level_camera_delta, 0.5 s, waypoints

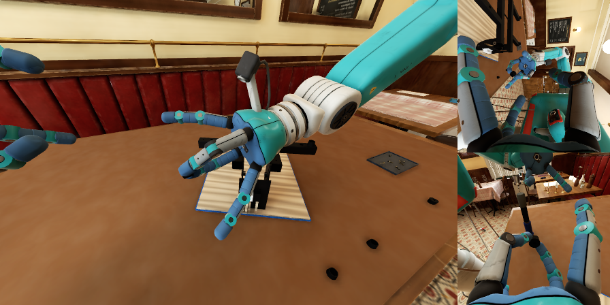R -47 127 148, -88 27 -39, -5 76 64, 12, tips 0 -12 123, 81 0 119, 0 13 123, -81 0 119. L -170 41 124, 90 15 40, -16 -75 64, 56, tips 0 40 124, 96 0 108, 0 -29 124, -96 0 108. Base. Head -24 34. Camera 1124, 0 56 83, 100 0 0

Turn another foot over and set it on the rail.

R454445508501498534488t500506497i500500500m500491496r500500500 L522528508500499480451t500473492i496500504m500530486r504500504 B500500500
